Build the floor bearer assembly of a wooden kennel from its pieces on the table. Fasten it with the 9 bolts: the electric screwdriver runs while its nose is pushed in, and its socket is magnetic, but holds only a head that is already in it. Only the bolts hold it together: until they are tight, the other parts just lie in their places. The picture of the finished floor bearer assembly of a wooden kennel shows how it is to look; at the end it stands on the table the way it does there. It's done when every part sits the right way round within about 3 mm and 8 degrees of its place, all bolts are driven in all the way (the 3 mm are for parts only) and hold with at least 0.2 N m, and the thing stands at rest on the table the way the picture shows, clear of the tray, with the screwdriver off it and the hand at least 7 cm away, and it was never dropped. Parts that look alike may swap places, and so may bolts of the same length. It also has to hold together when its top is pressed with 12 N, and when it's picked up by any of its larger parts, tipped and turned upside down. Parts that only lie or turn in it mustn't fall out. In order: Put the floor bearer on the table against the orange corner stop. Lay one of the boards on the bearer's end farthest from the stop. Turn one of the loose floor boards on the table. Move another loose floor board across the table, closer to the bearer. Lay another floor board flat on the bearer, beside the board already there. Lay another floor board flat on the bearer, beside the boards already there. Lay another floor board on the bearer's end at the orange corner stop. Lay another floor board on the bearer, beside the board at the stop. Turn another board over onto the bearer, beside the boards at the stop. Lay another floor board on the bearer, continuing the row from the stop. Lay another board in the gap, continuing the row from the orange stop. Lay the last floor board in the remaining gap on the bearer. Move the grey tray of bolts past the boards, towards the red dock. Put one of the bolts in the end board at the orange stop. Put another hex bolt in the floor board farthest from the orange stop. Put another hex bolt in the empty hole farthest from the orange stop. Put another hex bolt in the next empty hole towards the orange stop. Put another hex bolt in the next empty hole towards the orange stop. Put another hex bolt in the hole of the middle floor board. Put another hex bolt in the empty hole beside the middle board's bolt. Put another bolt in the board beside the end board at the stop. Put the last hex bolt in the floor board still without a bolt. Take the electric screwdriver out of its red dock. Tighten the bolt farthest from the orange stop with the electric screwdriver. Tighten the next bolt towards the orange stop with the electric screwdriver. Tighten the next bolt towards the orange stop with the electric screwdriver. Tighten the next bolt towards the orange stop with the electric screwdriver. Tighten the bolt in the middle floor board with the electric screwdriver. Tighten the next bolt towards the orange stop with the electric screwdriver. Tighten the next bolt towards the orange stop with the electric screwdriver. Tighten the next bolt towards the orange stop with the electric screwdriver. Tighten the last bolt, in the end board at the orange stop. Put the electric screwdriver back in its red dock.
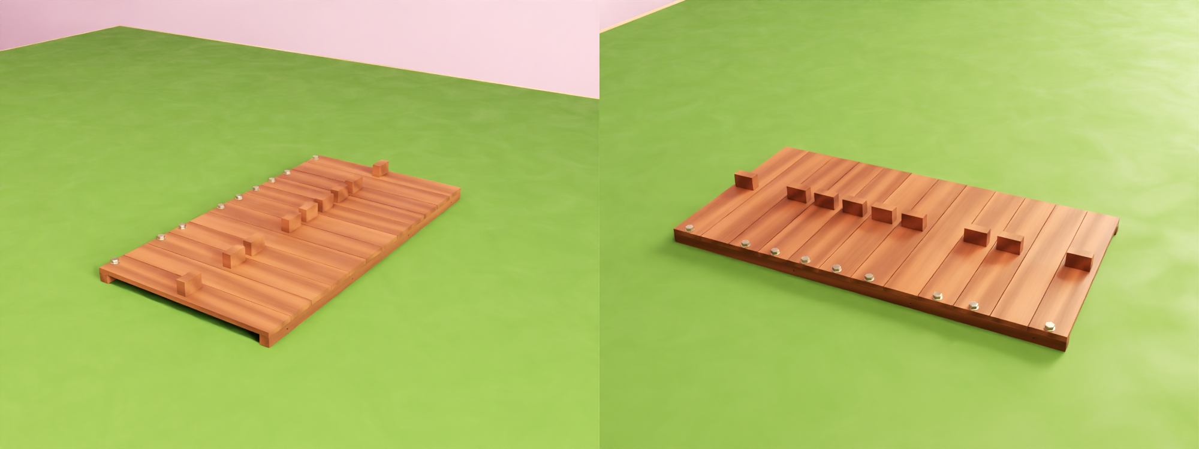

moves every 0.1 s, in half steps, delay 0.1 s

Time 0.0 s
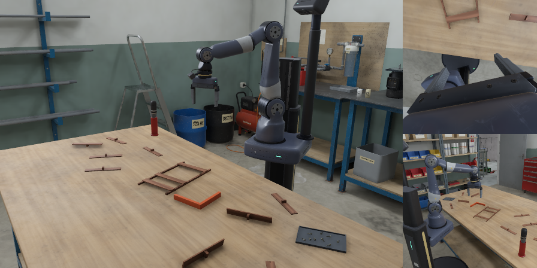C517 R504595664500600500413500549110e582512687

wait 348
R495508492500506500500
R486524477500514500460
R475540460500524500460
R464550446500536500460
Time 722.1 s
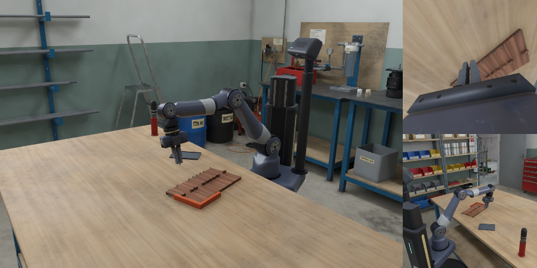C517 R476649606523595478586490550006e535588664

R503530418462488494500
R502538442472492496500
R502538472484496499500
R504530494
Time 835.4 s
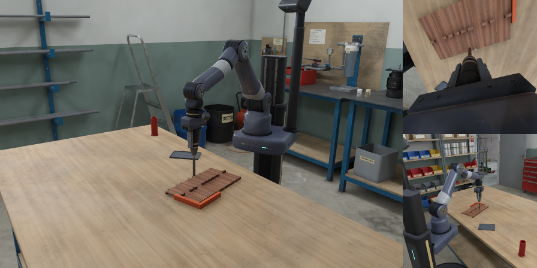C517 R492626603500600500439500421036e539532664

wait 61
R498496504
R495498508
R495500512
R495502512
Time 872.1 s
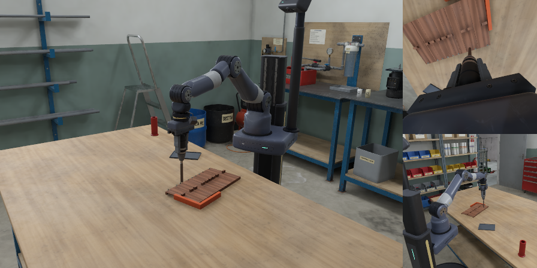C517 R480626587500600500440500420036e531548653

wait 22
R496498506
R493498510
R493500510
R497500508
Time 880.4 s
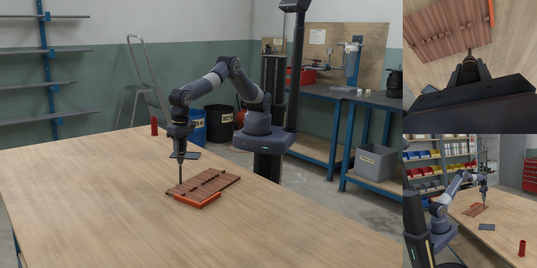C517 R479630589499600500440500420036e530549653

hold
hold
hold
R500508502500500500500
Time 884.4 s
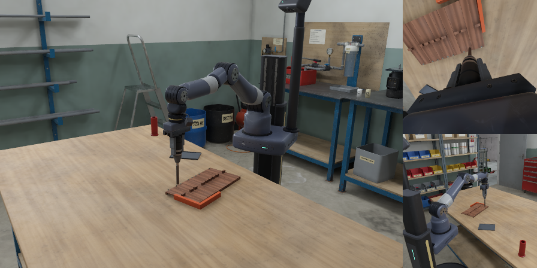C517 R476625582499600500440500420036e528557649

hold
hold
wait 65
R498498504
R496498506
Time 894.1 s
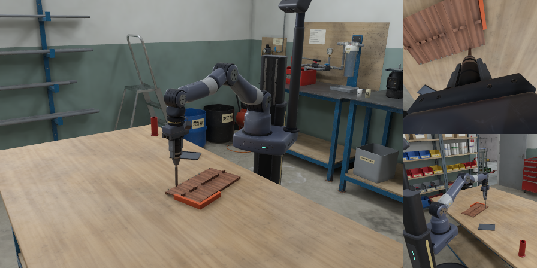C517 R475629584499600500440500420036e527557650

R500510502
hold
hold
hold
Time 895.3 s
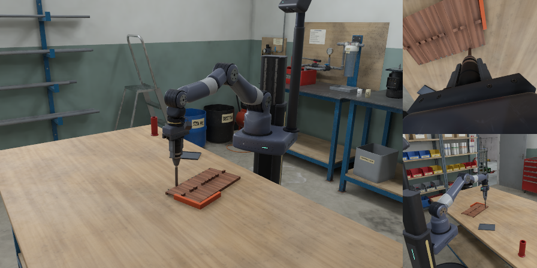C517 R475630584499600500440500420036e527556650

hold
hold
hold
hold
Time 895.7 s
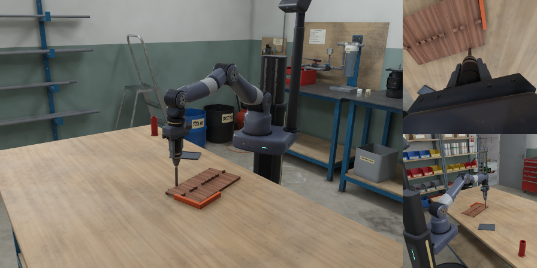C517 R475630584499600500440500420036e527557650

hold
R502510500
hold
R500510500
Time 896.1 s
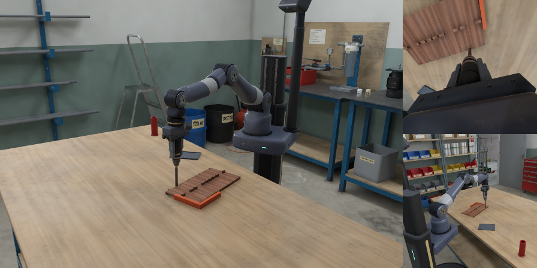C517 R475630584499600500440500420036e527557649

R500510502
hold
hold
hold
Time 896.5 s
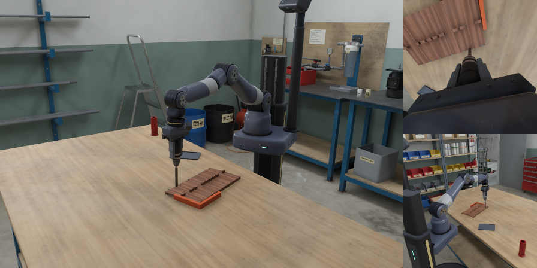C517 R475630584499600500440500420036e527557649

hold
hold
hold
hold
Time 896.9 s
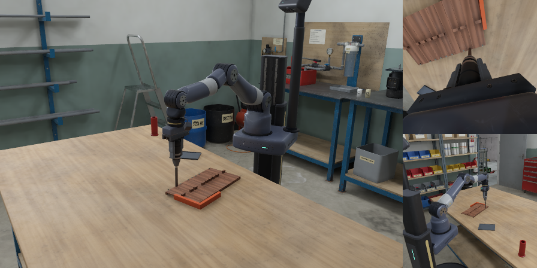C517 R475630584499600500440500420036e527557649

hold
hold
hold
hold
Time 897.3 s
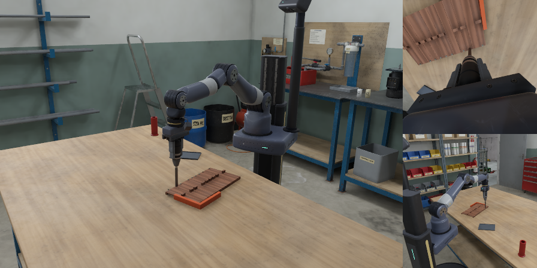C517 R475630584499600500440500420036e527557649

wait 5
R500506502
R500502502
R502498502
R504496504496500502500
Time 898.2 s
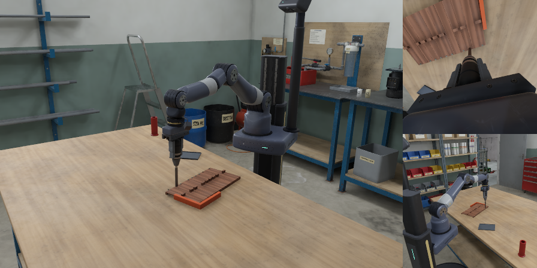C517 R475629584499600500440500420036e527556650

R507496510492500505500
R511496517489500509500
R515498521483500511500
R520500525481500513500
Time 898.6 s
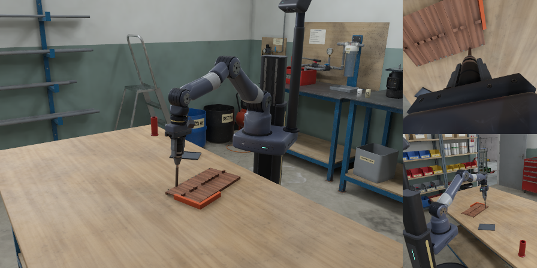C517 R477629587492599491441488420036e531545656

R520502525481500513500
R520504525481500515500
R518504523481500513500
R515504521485498511500
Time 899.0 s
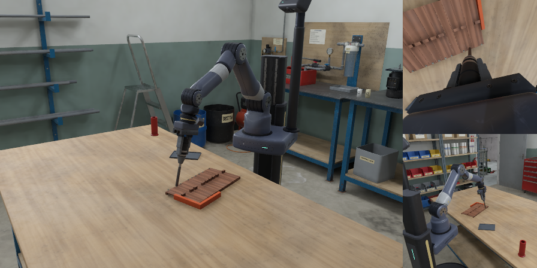C517 R481631592480595476443469424036e538533664

R511504517487498509500
R509504513490500507500
R507500510494500502500
hold
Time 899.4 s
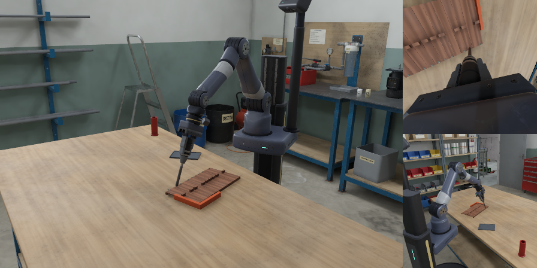C517 R483632595475591468446459427036e541529668

R500494502
R498490500504500498500
R496484496506500496500
R493478490508500493500
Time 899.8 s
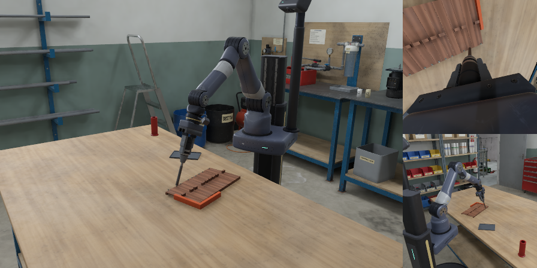C517 R483630594477593470445462426036e540530667

R491472485511500491500
R487470481515500487500
R483466479519500485500
R483466481521500485500
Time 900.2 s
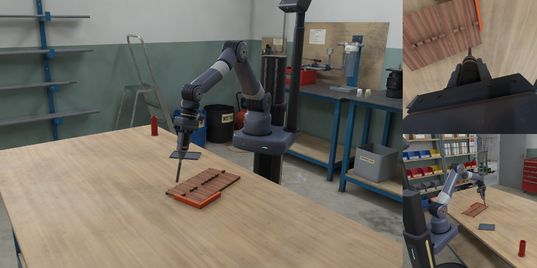C517 R480624590486597482442477422036e536535662

R485466483519500485500
R487468483517500487500
R489474485515500489500
R491476487511500491500
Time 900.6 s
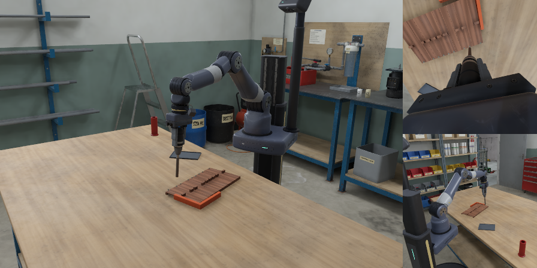C517 R477618586497600496441494420036e530547655

R491480491508500493500
R494484494504500496500
R496490498502500498500
hold
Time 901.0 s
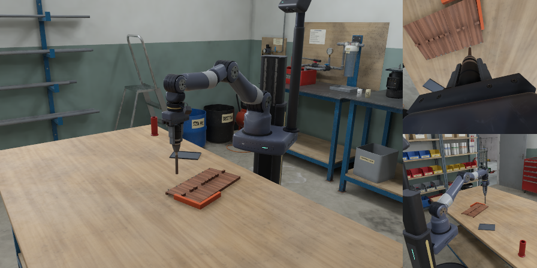C517 R475615584500600500440500420036e527554651

hold
hold
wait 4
B499497500
B496492500
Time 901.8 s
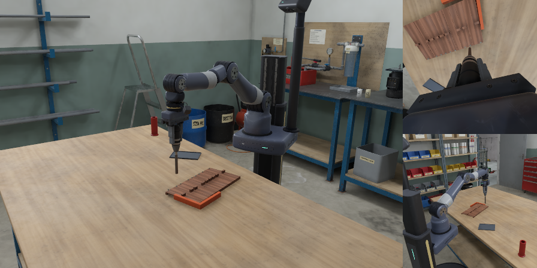C517 R475615584500600500440500420036e527554651

B492486500
B489480500
B486473500
B483468500
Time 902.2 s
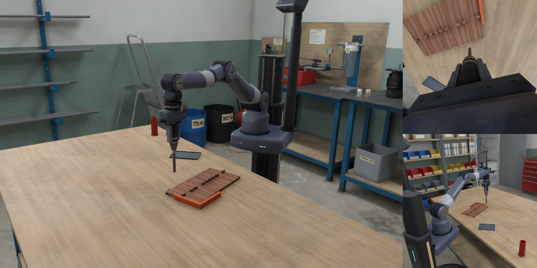C517 R471615591500600500440500420036e522554659

B480463500
R500496502 B478458500
B475453500
B474450499
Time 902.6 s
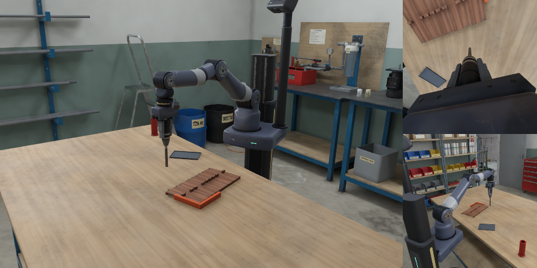C517 R460615607500600500441500420036e510554676

B472447499
B470443500
B468440500
B467438500
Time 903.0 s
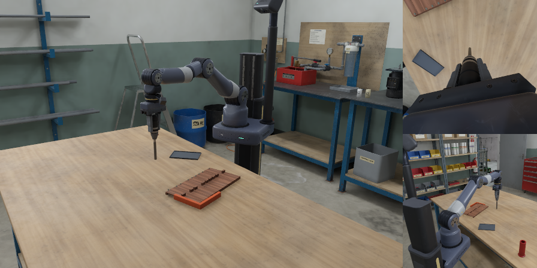C517 R445615630500600500440500420036e495555700

B467438500
B466436500
B467436500
B467437500
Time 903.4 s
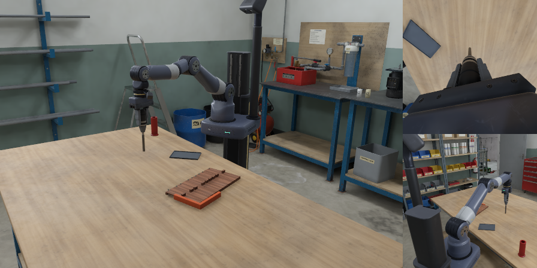C517 R427615656500600500440500420036e477555726

B468440499
B469442499
B470443500
B472446500
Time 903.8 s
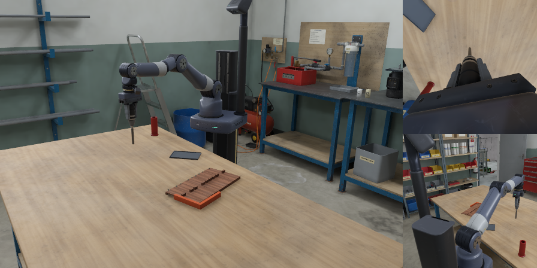C517 R410615682500600500440500420036e461555751

B473449500
B475454500
B478458500
B481463500
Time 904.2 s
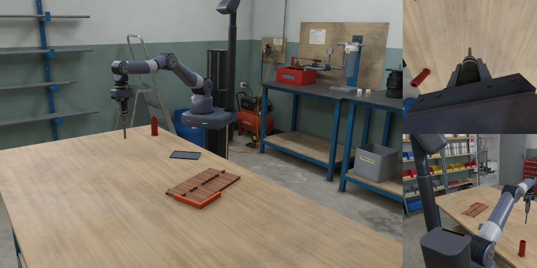C517 R397615702500600500440500420036e448555771

B483468500
B486474500
B489480500
B493486500
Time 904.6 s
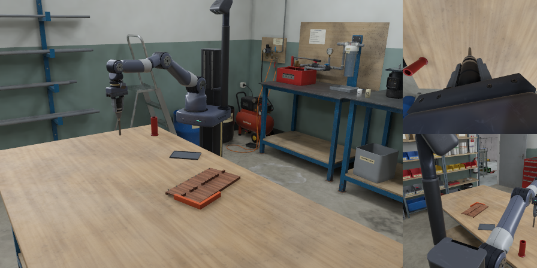C517 R388615715501600500440500420036e441555782

B496492500
hold
hold
hold
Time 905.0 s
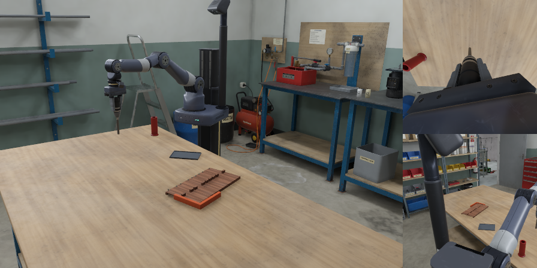C517 R387615717500600500440500420036e439555784

hold
hold
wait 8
R506494494
R514486475
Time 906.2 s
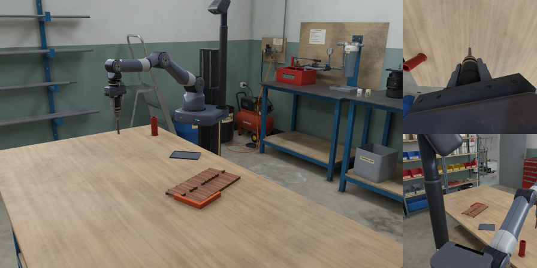C517 R387615717500600500440500420036e439555783

R523484458
R529492452
R526498462
R513498481
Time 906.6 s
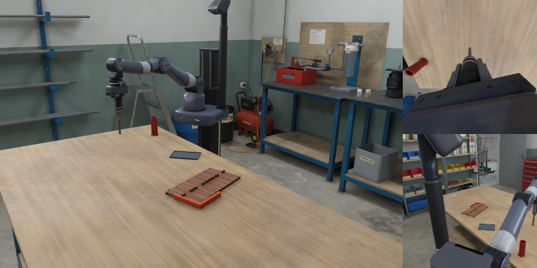C517 R392613708500600500440500420036e440567776

R504498498
hold
hold
hold
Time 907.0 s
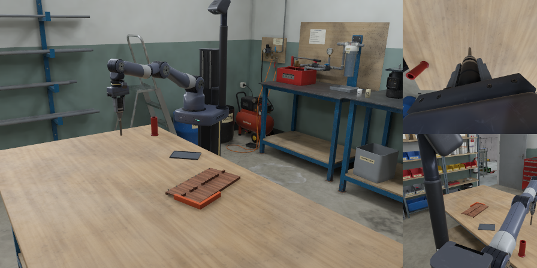C517 R393613706500600500440500420036e440568775

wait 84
R502496504
R505496508
R507496514
R511498519
R516496527
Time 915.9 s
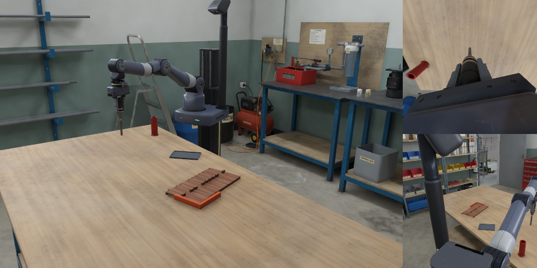C517 R394613708500600500440500420036e442560778

R520494537
R523492539
R522494535
R520496529
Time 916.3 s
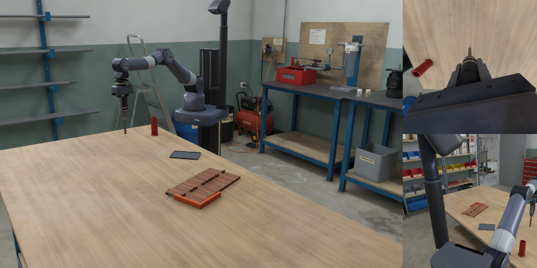C517 R398613715500600500440500420036e447546785

R515496521
R511496515
hold
hold
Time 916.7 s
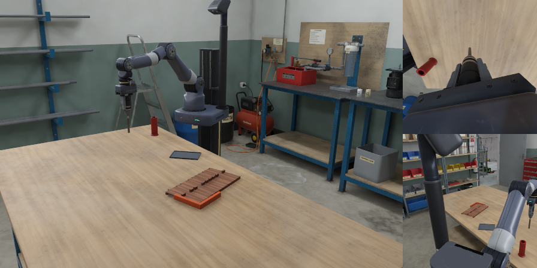C517 R401613719500600500440500420036e449542788

hold
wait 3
R500496502
R500486502e500490500
R500472502e500474500
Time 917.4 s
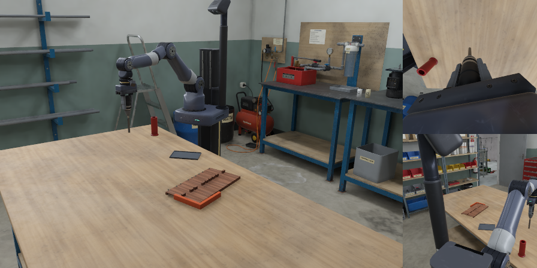C517 R401612719500600500440500420036e449541788

R500456502e500458500
R500446502e500448500
R500442502e500444500
R500448502e500446500
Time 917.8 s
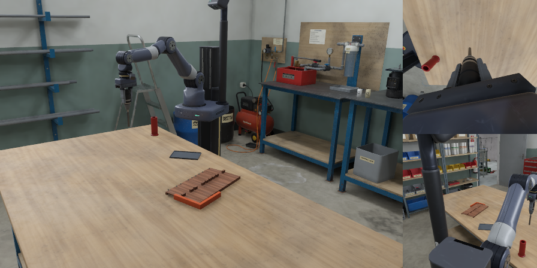C517 R401602719500600500440500420036e449531788

R500458502e500454498
R500472502e500466498
hold
R502496502
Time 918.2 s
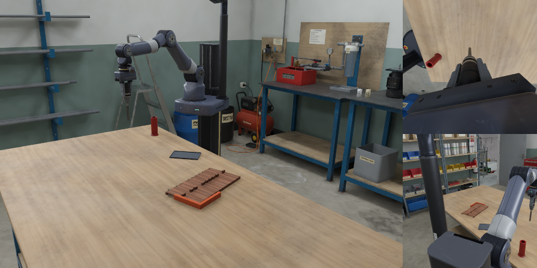C517 R401596719500600500440500420036e448524788

hold
hold
R500494502
hold
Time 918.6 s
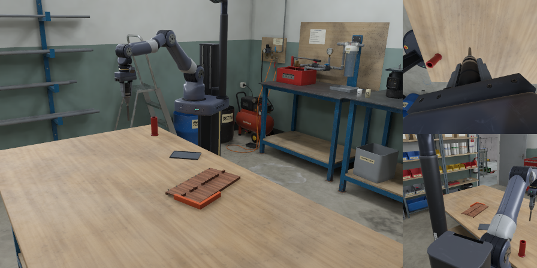C517 R401596719500600500440500420036e449524788

hold
hold
B501503500
B504507500
B507512500
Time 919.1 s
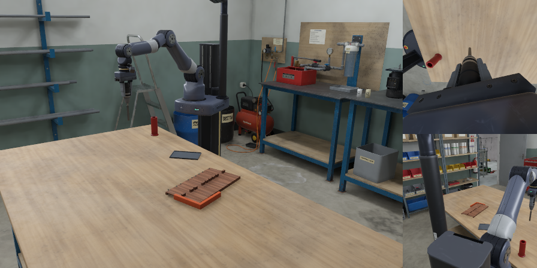C517 R402596718500600500440500420036e449525787

B509517500
B511522500
B514527501
R502496502 B517532501
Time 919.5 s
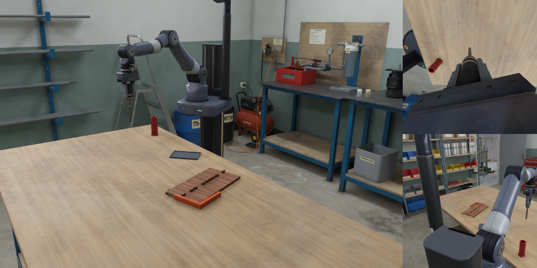C517 R408596709500600500440500420036e455525778

B519536501
B522540500
B524544501
B525548501
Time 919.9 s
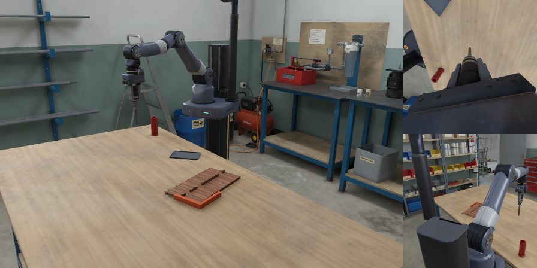C517 R419596692500600500440500420036e466525761

B526550501
B529554501
B530556501
B532560501
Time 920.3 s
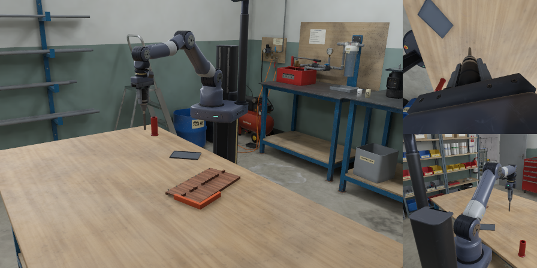C517 R434596670500600500441500419036e481525739

B532561501
B533563501
B534564501
B534564501
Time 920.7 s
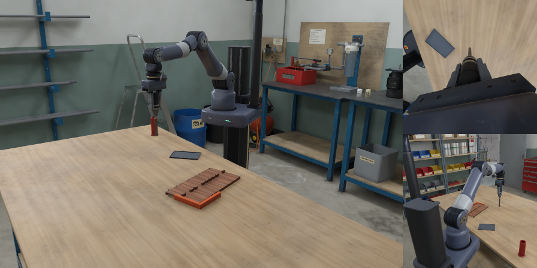C517 R452596643500600500441500419036e499524713

B534564501
B534565501
B534564501
B534563501
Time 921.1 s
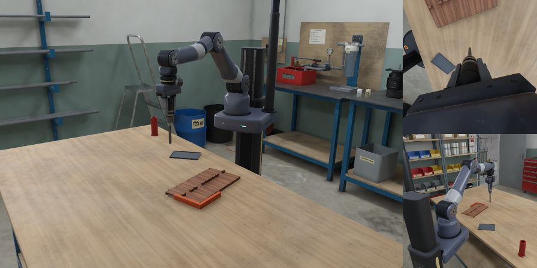C517 R470596616500600500441500419036e517524686

B533562501
B531559501
B530557501
B529555501
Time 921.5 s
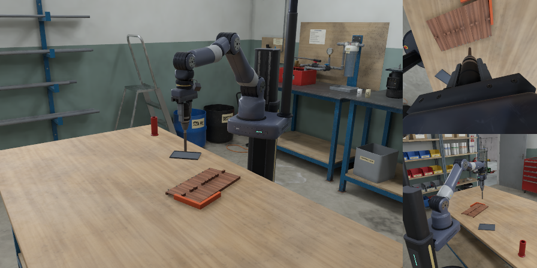C517 R487596591500600500442500419036e534524661

B529554501
B526549501
B524546501
B523543501
